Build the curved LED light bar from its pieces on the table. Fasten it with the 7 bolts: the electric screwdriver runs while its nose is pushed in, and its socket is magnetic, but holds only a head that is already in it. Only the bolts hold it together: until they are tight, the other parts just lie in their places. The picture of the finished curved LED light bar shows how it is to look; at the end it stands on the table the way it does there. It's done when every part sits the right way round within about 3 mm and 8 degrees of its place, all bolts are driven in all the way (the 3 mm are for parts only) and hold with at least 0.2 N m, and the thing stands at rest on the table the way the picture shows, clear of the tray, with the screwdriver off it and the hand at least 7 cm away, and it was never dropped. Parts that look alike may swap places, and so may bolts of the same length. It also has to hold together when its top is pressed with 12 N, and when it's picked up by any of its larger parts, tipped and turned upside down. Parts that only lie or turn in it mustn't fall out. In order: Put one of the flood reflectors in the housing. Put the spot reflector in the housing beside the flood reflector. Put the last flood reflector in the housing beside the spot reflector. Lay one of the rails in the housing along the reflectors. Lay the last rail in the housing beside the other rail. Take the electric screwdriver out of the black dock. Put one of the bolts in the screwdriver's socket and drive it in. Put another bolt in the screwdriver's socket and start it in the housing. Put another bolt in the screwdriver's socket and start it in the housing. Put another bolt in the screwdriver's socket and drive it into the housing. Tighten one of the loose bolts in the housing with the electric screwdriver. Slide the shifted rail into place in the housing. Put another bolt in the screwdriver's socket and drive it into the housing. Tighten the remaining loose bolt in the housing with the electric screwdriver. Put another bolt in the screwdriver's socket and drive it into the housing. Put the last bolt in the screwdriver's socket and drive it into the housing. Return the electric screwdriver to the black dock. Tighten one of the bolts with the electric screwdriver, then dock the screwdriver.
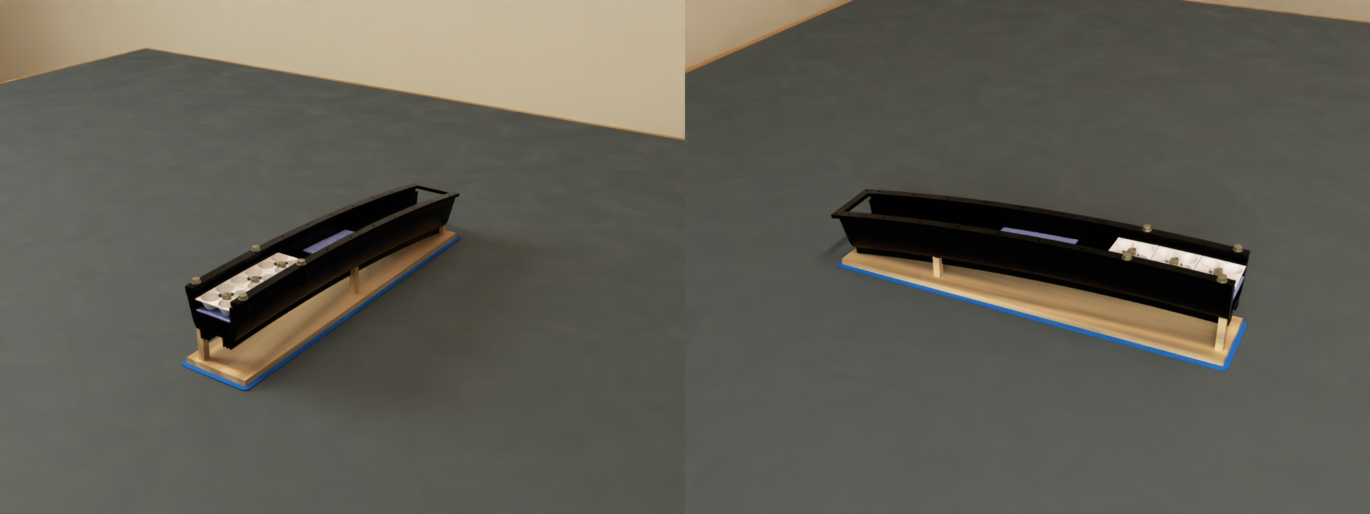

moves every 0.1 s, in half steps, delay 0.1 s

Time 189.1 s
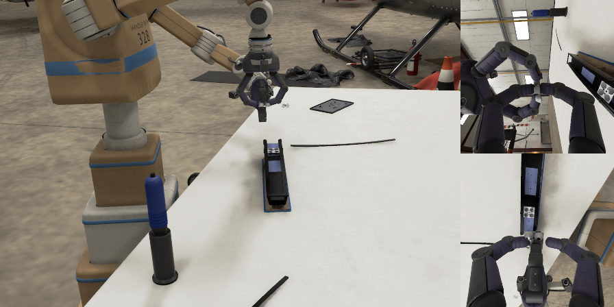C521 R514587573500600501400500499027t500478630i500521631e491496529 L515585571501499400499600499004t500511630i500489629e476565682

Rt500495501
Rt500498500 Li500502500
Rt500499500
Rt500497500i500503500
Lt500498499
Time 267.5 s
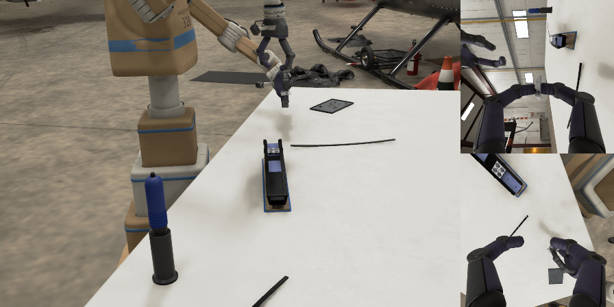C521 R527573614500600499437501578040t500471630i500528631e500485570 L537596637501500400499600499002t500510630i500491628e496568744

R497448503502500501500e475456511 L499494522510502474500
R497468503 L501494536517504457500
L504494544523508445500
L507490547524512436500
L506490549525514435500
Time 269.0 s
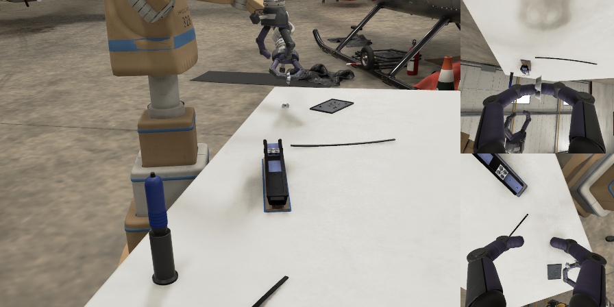C521 R527565614500600500437500578040t500471630i500528631e496479571 L541594669496555416600509501002t500510630i500491628e510532769

L505494548523544449500
L505494548524546452500
L506492549525550454500
L505492548524552456500
L505492548523554458500
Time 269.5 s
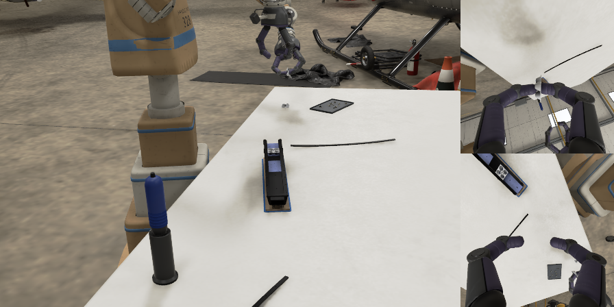C521 R527565614500600500437500577040t500471630i500528631e496479571 L543593682494573432587470460002t500510630i500491628e511516768

L503494547522556462500
L504496546522558462500
L504496546522558466500e502468477
L504492546523560469500e502476477
L505490546522560471500e502480477
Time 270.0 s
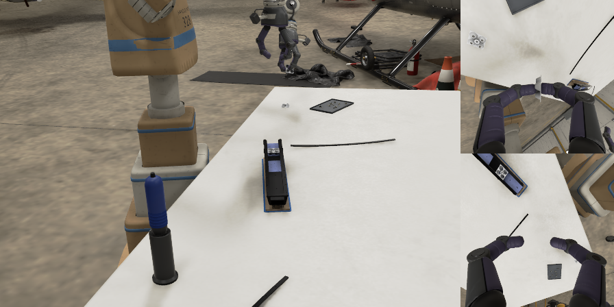C521 R527565614500600500437500577040t500471630i500528631e496479571 L545593694493587451542458420002t500510630i500491628e511504764

L506492545521562472500e502480472
L504494544522562477500e503486473
L504494544522562481500e504492471
L502494538517552486500
L501496527513536491500e503498479
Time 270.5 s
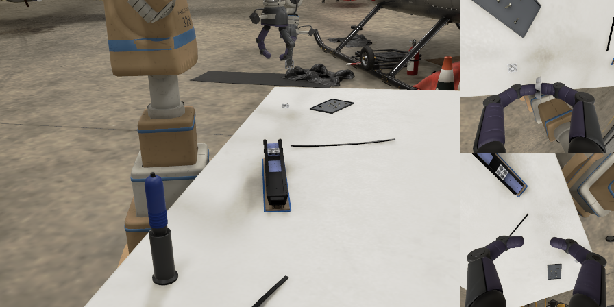C521 R527565614500600500437500577040t500471630i500528631e496479571 L547592706492596472484471406002t500510630i500492628e511499759

L501496513507522494500
hold
hold
L497498501
hold
hold
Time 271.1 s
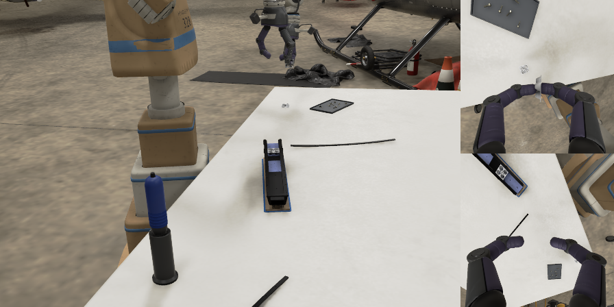C521 R527565614500600500437500577040t500471630i500528631e496479571 L547592710492597479466478409002t500510630i500492628e511498757

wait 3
B499495498
B496485493
B492472488
B489461482
B487452478
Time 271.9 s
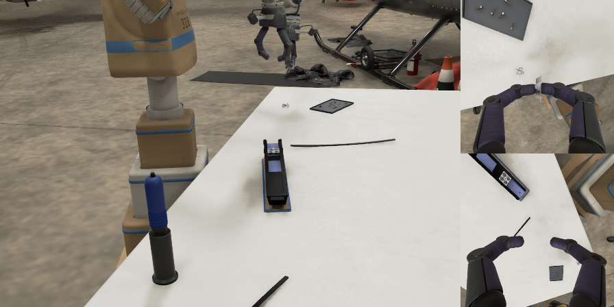C521 R524565607500600499438500579040t500471630i500528631e492479564 L547592703492597478464477410002t500510630i500492628e511498750

B485446475
B484443474
B484443474
B485447476
B487454479
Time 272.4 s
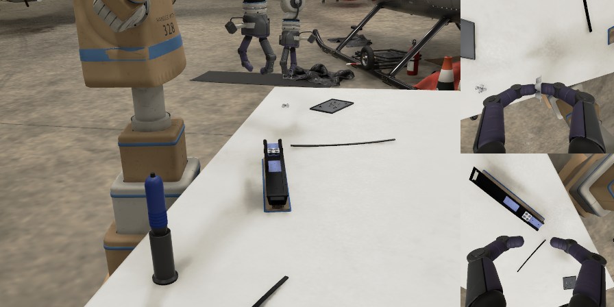C521 R510565572500600500445500584040t500471630i500528631e475479533 L541591666490597480456478413002t500510630i500492628e510498716

B490464484
B494477490
B497489495
B499490495
B499481492
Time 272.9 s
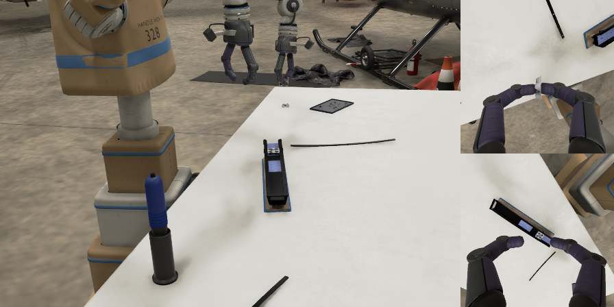C521 R500565552500600500449500586040t500471630i500528631e464479516 L536591644489598481452478415002t500510630i500492628e507498697

B497468487
B495456481
B494446477
B494441475
L498498504 B493440474
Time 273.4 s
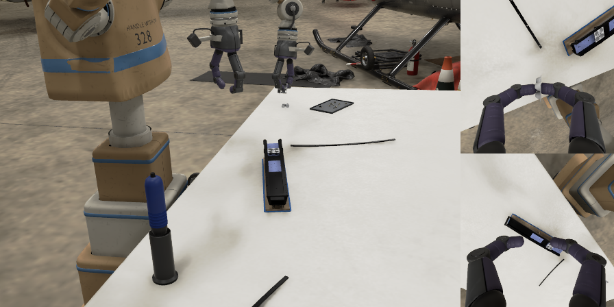C521 R490566527500600500455500589040t500471630i500528631e449479488 L531591616488597481447478418002t500510630i500492628e506498666

B493441475
B494445477
B495456481
B496468486
B498481492
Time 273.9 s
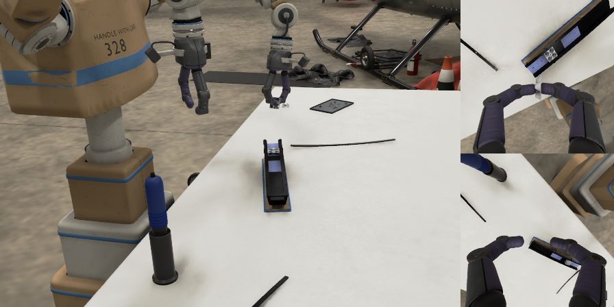C521 R475566495500600500462500593040t500471630i500528631e432479463 L523591581487598482440478423002t500510630i500492628e502498636

hold
hold
hold
hold
hold
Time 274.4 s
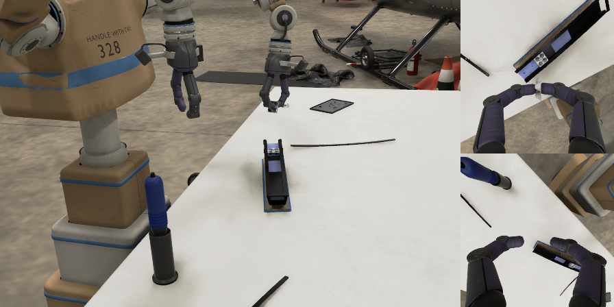C521 R473565493500600500463500593040t500471630i500528631e431479461 L522592579486597482440477423002t500510630i500492628e501498634

hold
hold
hold
hold
hold
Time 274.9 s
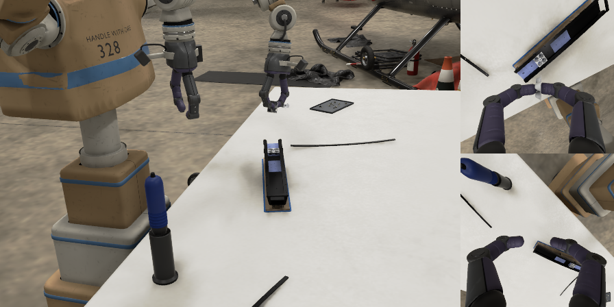C521 R473565493500600500463500593040t500471630i500528631e431479461 L522592578486597482440478423002t500510630i500492628e501498634

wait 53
Li500503499
hold
L497504501t500497499
L498528499i500504498
L499554497502498501500
